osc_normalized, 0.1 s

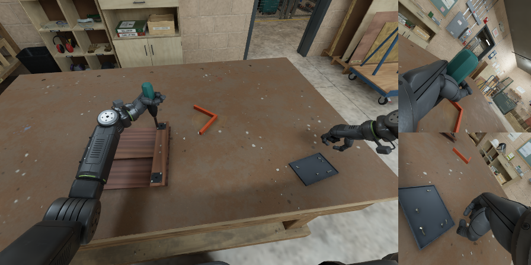R 458 -531 70, 0 0 -100, 77 64 0, 4, tips 14 27 91, 15 51 92, 5 36 62, -8 34 55, -18 32 50. L 665 49 195, 0 -100 0, -100 0 -7, 0, tips 12 -39 96, 18 -22 94, 6 -33 64, -8 -32 63, -19 -31 61. Base. Camera 129 -11 599, 65 -8 -76, -12 -99 0

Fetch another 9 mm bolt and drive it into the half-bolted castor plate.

[0.000, 0.000, 0.000, 0.000, 0.000, 0.000, 0.91, 0.000, 0.000, 0.000, 0.000, 0.000, 0.000, 0.000, 0.000, 0.000, 0.000, 0.000, 0.000, 0.000, 0.000, 0.000, -0.005, 0.006, 0.000, 0.000, 0.000, 0.000, 1.00, 0.000, 0.000, 0.000, 0.000, 0.000, 0.000, 0.000, 0.000, 0.000, 0.000, 0.000, 0.000, 0.000, 0.000, 0.000, 0.000, 0.000, 0.000]
